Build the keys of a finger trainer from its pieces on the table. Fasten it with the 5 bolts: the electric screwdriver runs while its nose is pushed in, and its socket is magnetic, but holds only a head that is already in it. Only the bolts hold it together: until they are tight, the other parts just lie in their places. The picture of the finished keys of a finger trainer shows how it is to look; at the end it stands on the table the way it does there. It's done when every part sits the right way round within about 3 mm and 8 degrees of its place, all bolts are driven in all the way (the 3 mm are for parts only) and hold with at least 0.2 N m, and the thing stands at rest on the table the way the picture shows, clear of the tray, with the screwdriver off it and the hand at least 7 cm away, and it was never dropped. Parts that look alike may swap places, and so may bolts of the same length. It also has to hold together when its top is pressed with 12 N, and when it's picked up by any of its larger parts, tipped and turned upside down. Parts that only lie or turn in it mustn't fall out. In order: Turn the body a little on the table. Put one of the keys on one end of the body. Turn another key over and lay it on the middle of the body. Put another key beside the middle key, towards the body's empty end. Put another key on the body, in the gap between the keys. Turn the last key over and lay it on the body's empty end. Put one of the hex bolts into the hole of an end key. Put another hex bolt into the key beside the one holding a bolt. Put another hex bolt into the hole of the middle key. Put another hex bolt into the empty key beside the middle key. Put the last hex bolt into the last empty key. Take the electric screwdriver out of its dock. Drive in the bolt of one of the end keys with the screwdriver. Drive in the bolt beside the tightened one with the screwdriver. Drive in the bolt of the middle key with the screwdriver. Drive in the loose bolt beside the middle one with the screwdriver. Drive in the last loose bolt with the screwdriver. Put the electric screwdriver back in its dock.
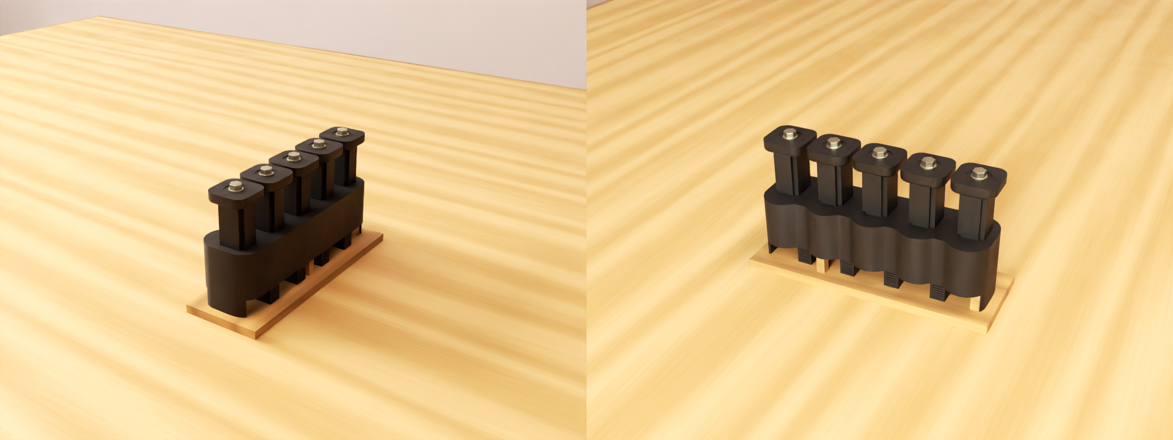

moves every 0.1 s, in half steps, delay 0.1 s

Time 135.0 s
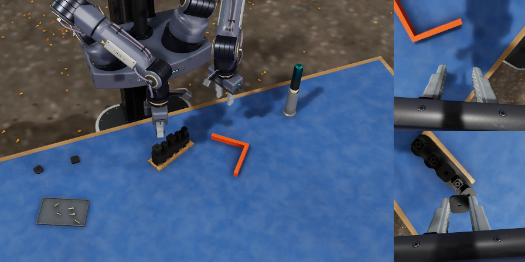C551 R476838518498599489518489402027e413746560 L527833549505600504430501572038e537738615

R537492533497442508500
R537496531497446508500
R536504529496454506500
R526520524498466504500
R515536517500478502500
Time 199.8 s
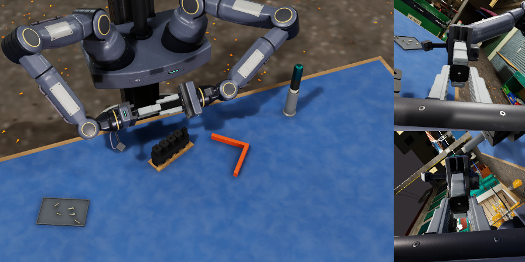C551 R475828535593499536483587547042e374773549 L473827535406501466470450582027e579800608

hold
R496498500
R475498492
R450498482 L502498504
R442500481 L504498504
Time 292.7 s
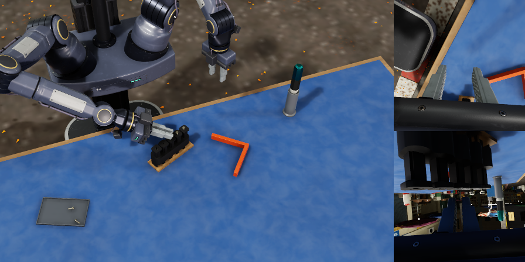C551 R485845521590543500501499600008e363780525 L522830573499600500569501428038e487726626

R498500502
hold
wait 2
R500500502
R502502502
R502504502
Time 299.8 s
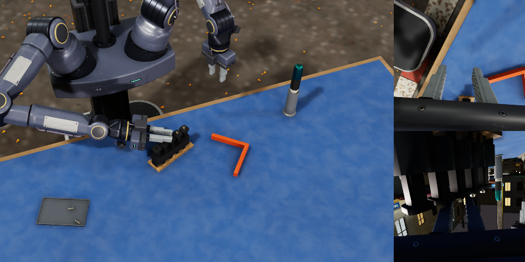C551 R484847521598518500500499600017e350815524 L522830573499600500569501428038e487726626

R494494502
R488488501500500500540
R473480494500500500540
R457474485500500500540
R442472475498500504540
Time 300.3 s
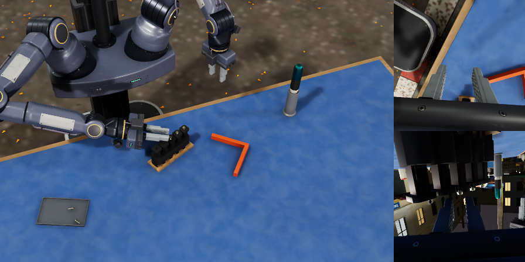C551 R479843520598518500500499600020e346808525 L522830573499600500569501428038e487726626

R433478465495500508540e474388522
R428486456489498519540e494364529
R428494452484494529540
R428498448479490542533
R428504448476488550500
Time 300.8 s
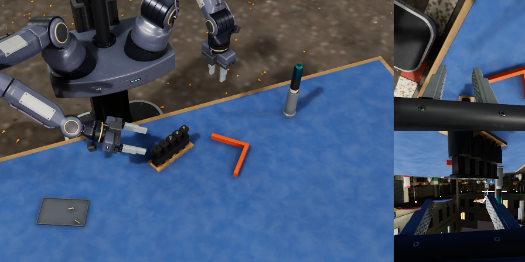C551 R462841510594534500497507600085e344780531 L522830573499600500569501428038e487726626

R423504444474486556500
R421506444476484556500
R421506444478480556500
R421504444481478558500
R417504443481476560500
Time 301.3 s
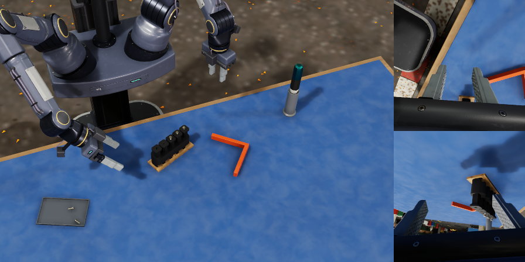C551 R442842495567574501475521595096e362751543 L522830573499600500569501428038e487726626

R417504445483476558500
R417506443487474557500
R417504443489472559500
R419506442492472555500
R421506444496476546500
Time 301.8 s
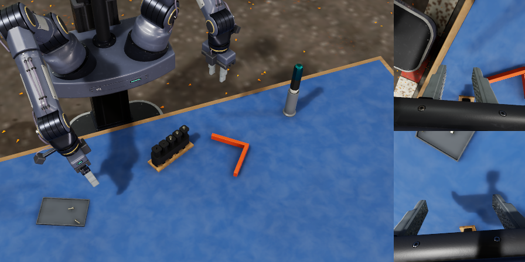C551 R419843480523597501446512583096e377748544 L522830573499600500569501428038e487726626

R432512453499482532500e520536470
R447514462498488522500
R466518477499494512500
R485516487
R496512496
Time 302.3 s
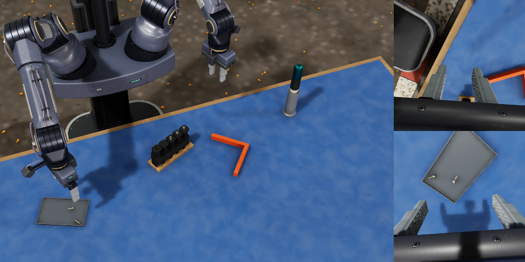C551 R405846469501600501436500577096e382755538 L522830573499600500569501428038e487726627

hold
hold
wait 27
R500500502500500500460
R500502502500504500460
R502506500500512500460
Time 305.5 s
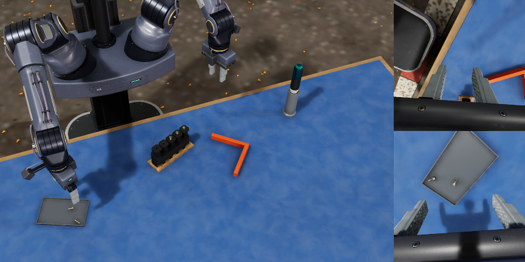C551 R405847469501600501436500577096e382757537 L522830573499600500569501428038e487726626

R504514500500524500500
R506522498500534500460
R508528497498546502460
R510534495498552500460
R510536497500552500460
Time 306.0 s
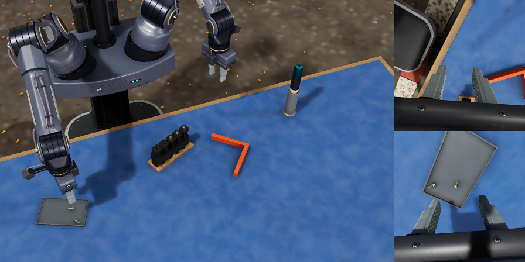C551 R407852468500600501456499590056e385759536 L522830573499600500569501428038e487726626

R506536496500544500473
R506536498500532500500
R504538500500520500500
R502532500
R502526500
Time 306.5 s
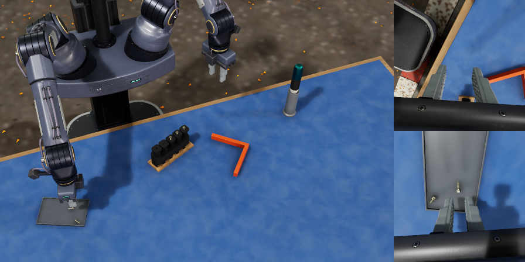C551 R409863468500600501490499600015e390765532 L522830573499600500569501428038e487726627

R500516500498500500500
R500510500
R498504502
hold
hold
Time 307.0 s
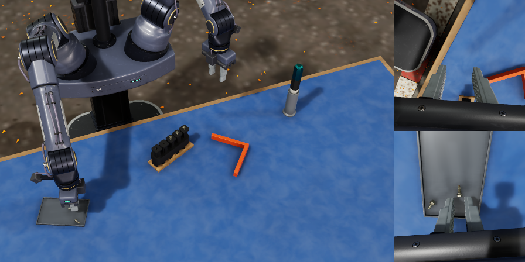C551 R409866467500600500491500600015e391766532 L522830573499600500569501428038e487726627

hold
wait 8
R500500502500502500500
R498504502500504500500
R498508500500504500500
R498510500
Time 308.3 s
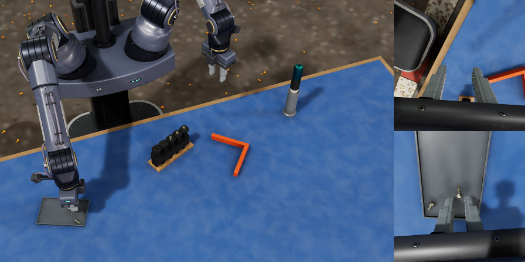C551 R409867467500600500492500600015e391767531 L522830573499600500569501428038e487726627

R500508502
R500506502
R500506502
hold
R498504502
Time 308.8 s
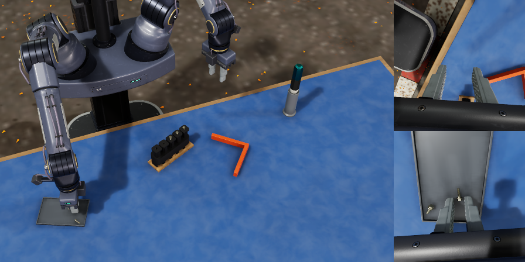C551 R409869467500600500493500600015e391768531 L522830573499600500569501428038e487726627

R498504502
R498504502
R500502502
R500502502
R500504502
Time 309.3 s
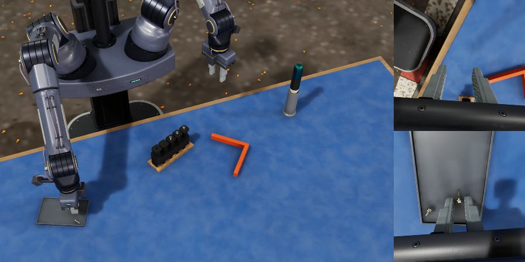C551 R409870467500600500493500600015e391768530 L522830573499600500569501428038e487726627

hold
R500498502
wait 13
R498498502
R498500502500500500485
hold
hold
hold
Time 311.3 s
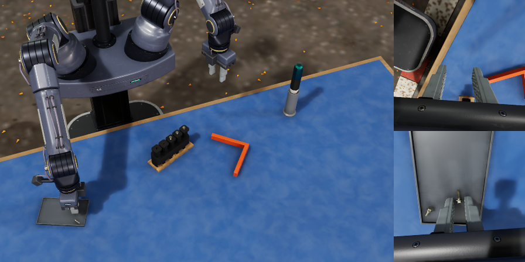C551 R409870467500600500493500600015e391768530 L522830573499600500569501428038e487726627

hold
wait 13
R498496502
R498488502
R502476506
R511460513
